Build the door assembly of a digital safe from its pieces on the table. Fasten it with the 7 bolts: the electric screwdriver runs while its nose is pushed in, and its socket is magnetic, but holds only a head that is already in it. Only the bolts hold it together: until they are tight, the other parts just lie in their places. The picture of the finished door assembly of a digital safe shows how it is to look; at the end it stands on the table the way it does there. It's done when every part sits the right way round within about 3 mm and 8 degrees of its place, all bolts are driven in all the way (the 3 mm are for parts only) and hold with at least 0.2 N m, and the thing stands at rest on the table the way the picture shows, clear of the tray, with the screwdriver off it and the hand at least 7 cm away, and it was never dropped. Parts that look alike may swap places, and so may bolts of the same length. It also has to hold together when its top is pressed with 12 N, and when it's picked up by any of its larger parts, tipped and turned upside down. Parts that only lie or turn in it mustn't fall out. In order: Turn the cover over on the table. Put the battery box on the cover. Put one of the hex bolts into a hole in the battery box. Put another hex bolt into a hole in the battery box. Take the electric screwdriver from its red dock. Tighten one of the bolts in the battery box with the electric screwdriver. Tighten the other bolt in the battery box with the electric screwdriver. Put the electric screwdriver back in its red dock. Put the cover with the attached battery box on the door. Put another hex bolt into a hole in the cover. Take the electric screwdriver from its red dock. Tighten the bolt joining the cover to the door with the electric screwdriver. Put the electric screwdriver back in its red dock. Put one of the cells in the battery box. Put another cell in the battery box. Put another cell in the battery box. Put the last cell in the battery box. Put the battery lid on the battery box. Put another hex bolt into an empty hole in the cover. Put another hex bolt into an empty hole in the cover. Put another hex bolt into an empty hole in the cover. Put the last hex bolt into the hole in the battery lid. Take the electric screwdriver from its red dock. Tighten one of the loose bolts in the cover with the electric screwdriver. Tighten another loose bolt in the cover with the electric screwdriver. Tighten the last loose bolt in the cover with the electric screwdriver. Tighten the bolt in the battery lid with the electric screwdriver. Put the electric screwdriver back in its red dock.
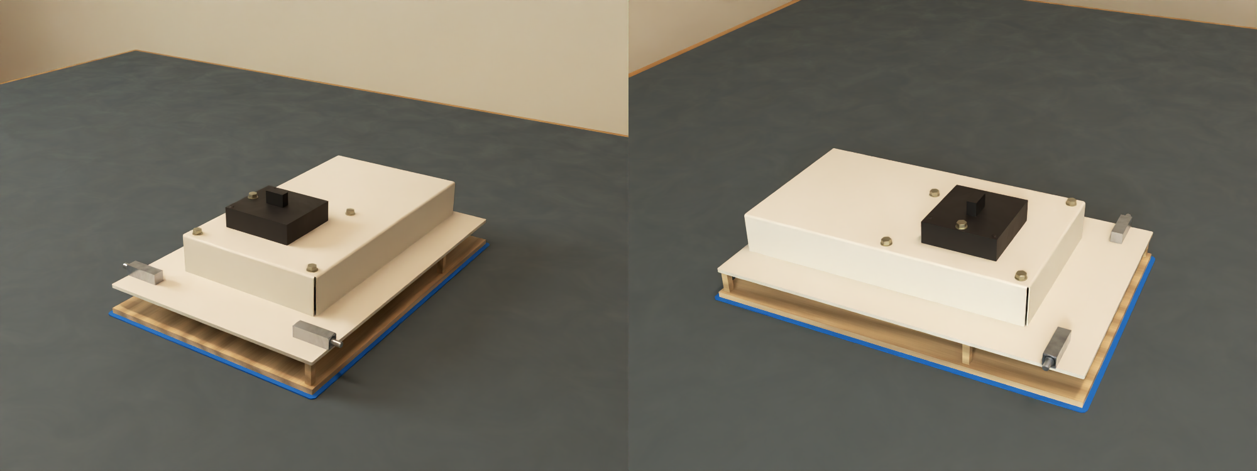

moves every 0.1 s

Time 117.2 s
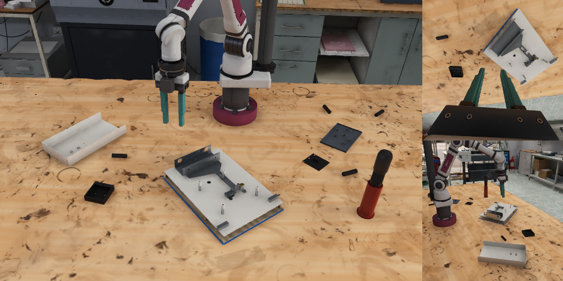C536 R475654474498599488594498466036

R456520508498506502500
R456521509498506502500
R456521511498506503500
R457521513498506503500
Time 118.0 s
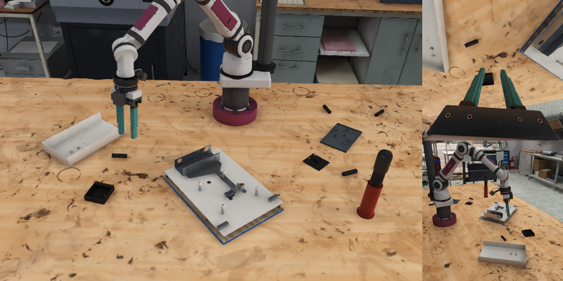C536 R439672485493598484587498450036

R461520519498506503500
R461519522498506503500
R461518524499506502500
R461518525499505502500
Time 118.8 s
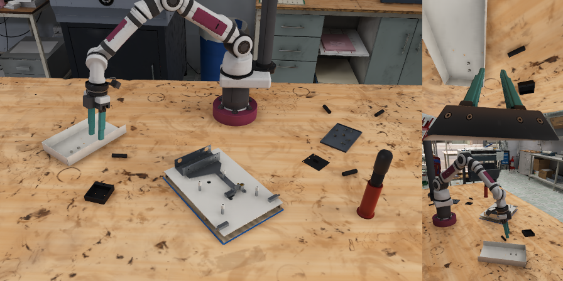C536 R409687505486597481578499437036

R485507513500503502500
R492504507
R496501503
R499500501
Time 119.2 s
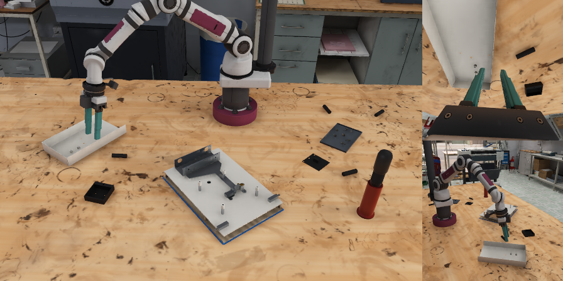C536 R406689508484597481577500436036

hold
hold
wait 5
R500505501
R500513501500499500484
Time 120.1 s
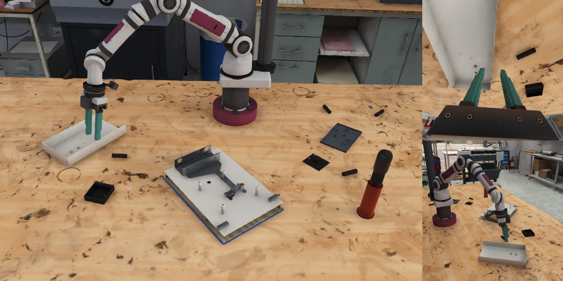C536 R406690508484597481577500436036

R500517502500498500500
R500516502
R500515501
R500515500
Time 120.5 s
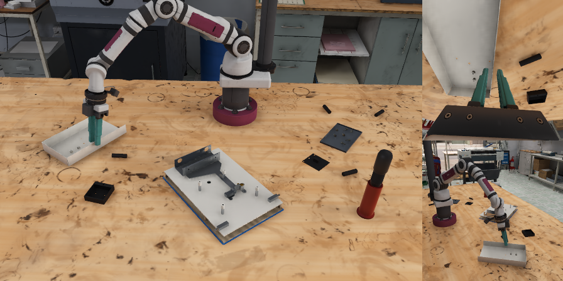C536 R406696509484597481578500437020

R500513500
R501511500
R501508500
R500504500
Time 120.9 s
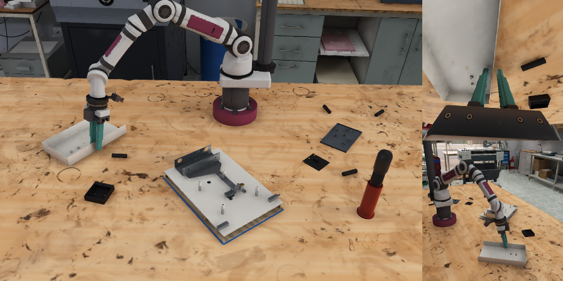C536 R406701509484597481578500437020

hold
hold
R500500500500500500480
hold
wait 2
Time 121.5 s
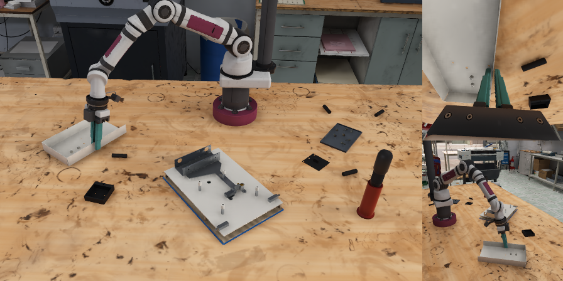C536 R406702509484597481578500437009

hold
hold
hold
hold
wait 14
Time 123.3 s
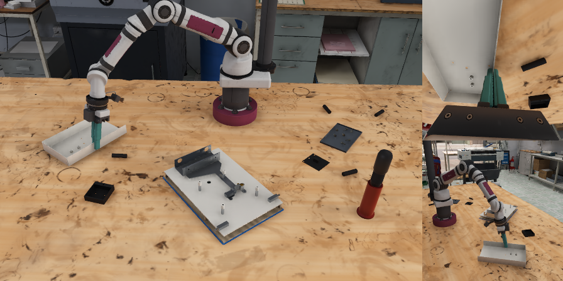C536 R406702509485597481578500437000

R500494501
R500487501
R500481500500500500500
R501477499500501499500
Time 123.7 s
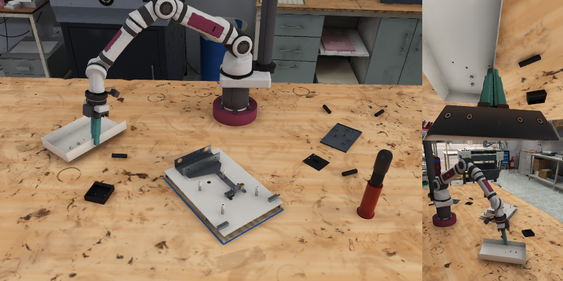C536 R407696509486597481578499437000

R504474499500503497500
R507473499500506494500
R509472499500508491500
R509472498500509490500
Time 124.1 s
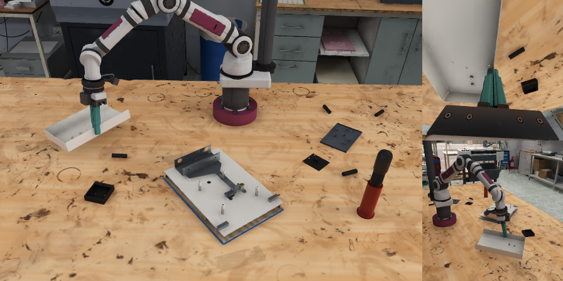C536 R410685508495598481570490430000

R509474498499509490500
R509477498499509490500
R509480498499509490500
R509482498499509490500
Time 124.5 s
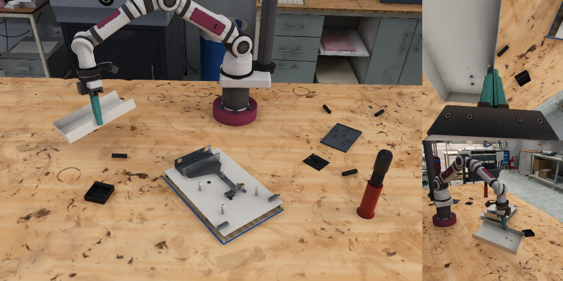C536 R414677508506598479559480422000

R510485498499509490500
R510487498499509489500
R510488498499509489500
R509489497500509490500
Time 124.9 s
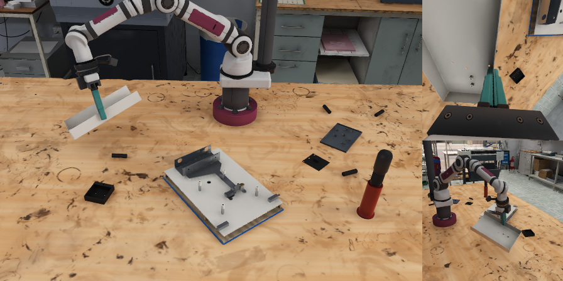C536 R419671507521595475541468414000

R509491497500509490500
R510492497499509489500
R510493497499509489500
R510493497500509489500
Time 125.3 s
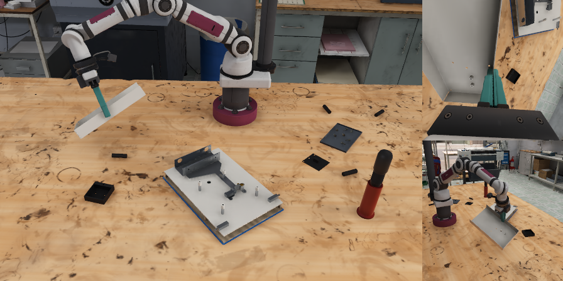C536 R423668506533590470523462410000

R510493497500509490500
R510493497499509490500
R510493497499509489500
R510493497500509489500
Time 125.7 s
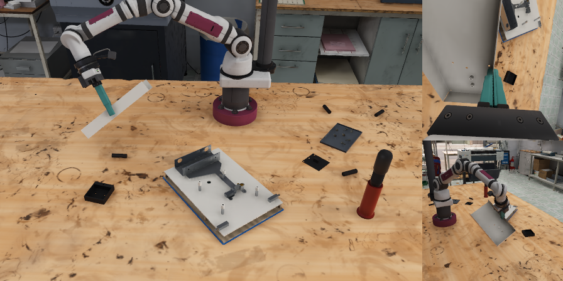C536 R427665504542583463503458409000

R510494497500509489500
R510494497499508489500
R509494497499508489500
R509493497500509489500
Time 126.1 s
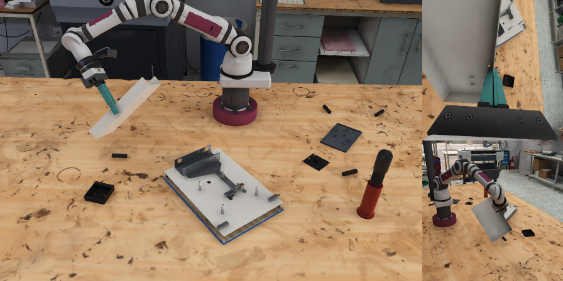C536 R431663503549576457487457411000

R509493497500509489500
R509493496500509489500
R510494496500509489500
R510495497500509489500
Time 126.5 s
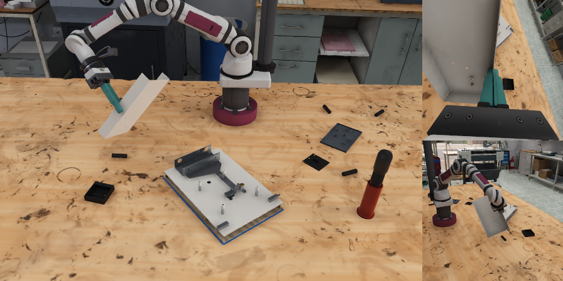C536 R435661501554567448467460414000

R509495498499509488500
R508495498499509488500
R508495498500509489500
R508496497500509489500
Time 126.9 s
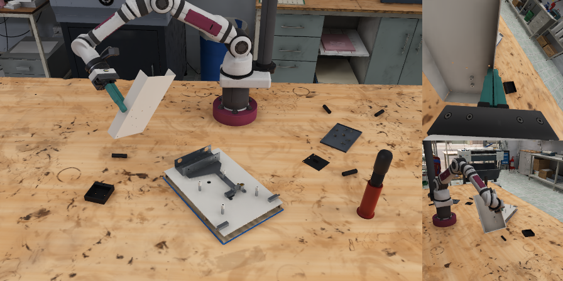C536 R439660500556556439449465421000

R508497497500509488500
R508499498500509488500
R508500498500509488500
R508501497499509488500
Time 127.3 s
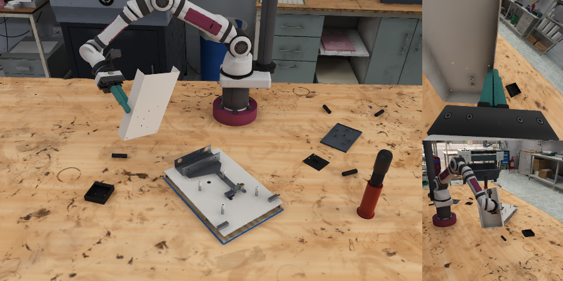C536 R443660499555544429432475431000

R508503497499508489500
R508505497500508489500
R508508497500509488500
R508511497500509488500
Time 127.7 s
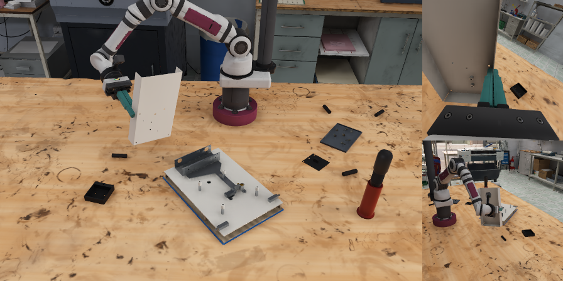C536 R447663497551534421420486442000

R508514497500508488500
R508517497500508488500
R506517497499507490500
R504516498500505493500
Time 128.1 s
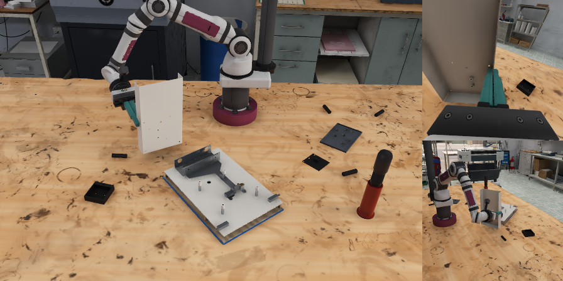C536 R450670495546526415412498452000

R502514499500503495500
R501512500
R500509500
R500504501
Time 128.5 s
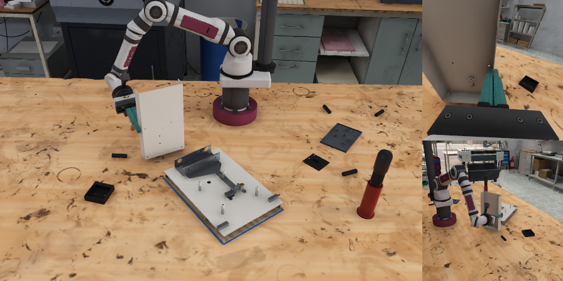C536 R450675495545525414411500454000

hold
hold
hold
R500499500501500498500
hold
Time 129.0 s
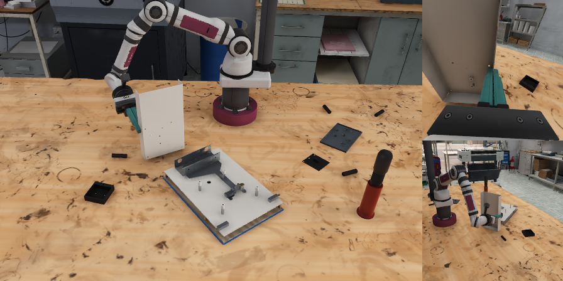C536 R450675495545525414411500454000

hold
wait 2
R500500500
R500502500
R500504500
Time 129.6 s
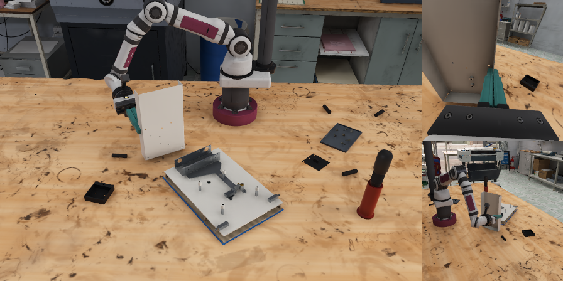C536 R450676495545525414411501454000

R501505499
R501505499501500499500
R501503500
R500502500
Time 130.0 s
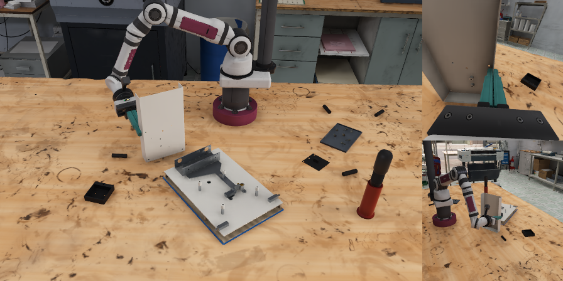C536 R450678495545526415411501454000

R500502499
R500501499501501499500
hold
R501500500500500499500
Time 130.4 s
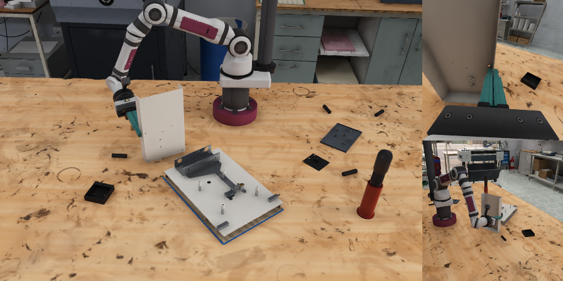C536 R450679495544526414411501454000

hold
hold
R500501500500500500520
hold
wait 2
